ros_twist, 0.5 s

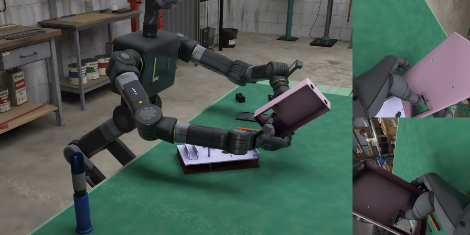R 683 -158 152, -1 95 32, 65 25 -72, 75, tips 16 4 125, 20 96 127, 4 92 126, -13 92 122, -27 92 108. L 681 -110 167, 6 -97 -24, -65 -21 73, 93, tips 15 7 125, 20 -100 126, 4 -101 125, -12 -101 122, -28 -99 105. Base. Camera 1040 -1515 719, -46 81 -37, 87 49 -1

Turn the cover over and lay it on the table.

right_twist: {linear: {x: 0.000, y: 0.000, z: 0.000}, angular: {x: 0.00, y: 0.00, z: 0.00}}
right_gripper: {position: 0.061}
right_thumb: {thumb_x: -0.003, thumb_y: 0.000, thumb_z: 0.000}
right_index: {index_x: 0.002, index_y: 0.001, index_z: 0.000}
right_middle: {middle_x: 0.000, middle_y: 0.000, middle_z: 0.000}
right_ring: {ring_x: 0.002, ring_y: -0.003, ring_z: 0.002}
right_little: {little_x: 0.000, little_y: 0.000, little_z: 0.000}
left_twist: {linear: {x: 0.000, y: -0.019, z: -0.005}, angular: {x: 0.00, y: 0.00, z: 0.00}}
left_gripper: {position: 0.093}
left_thumb: {thumb_x: 0.000, thumb_y: 0.000, thumb_z: 0.000}
left_index: {index_x: 0.000, index_y: 0.000, index_z: 0.000}
left_middle: {middle_x: 0.000, middle_y: 0.000, middle_z: 0.000}
left_ring: {ring_x: 0.000, ring_y: 0.000, ring_z: 0.000}
left_little: {little_x: 0.000, little_y: 0.000, little_z: 0.000}
cmd_vel: {linear: {x: 0.000, y: 0.000}, angular: {z: 0.000}}
